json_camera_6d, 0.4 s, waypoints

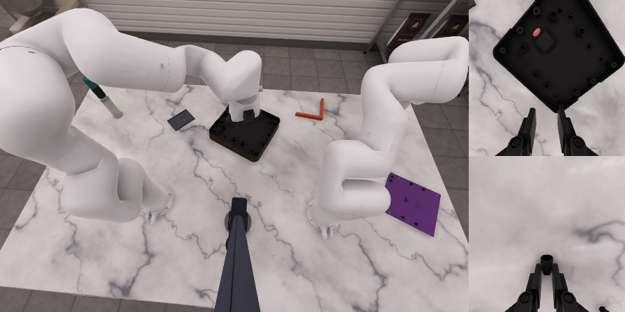R 699 -187 938, 0 44 90, 97 22 -10, 15. L 36 -123 736, 1 44 90, 96 -24 11, 32. Camera 787, 0 -44 -90
{"right": {"position": [0.699, -0.187, 0.938], "rotation": [0.243, -0.872, 0.425, 0.970, 0.219, -0.104], "gripper": 0.015}, "left": {"position": [0.036, -0.123, 0.736], "rotation": [-0.266, -0.865, 0.426, 0.964, -0.244, 0.106], "gripper": 0.032}}

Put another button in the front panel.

{"right": {"position": [0.691, -0.211, 0.888], "rotation": [0.217, -0.877, 0.428, 0.976, 0.203, -0.078], "gripper": 0.000}, "left": {"position": [0.036, -0.123, 0.736], "rotation": [-0.265, -0.865, 0.426, 0.964, -0.242, 0.108], "gripper": 0.032}}
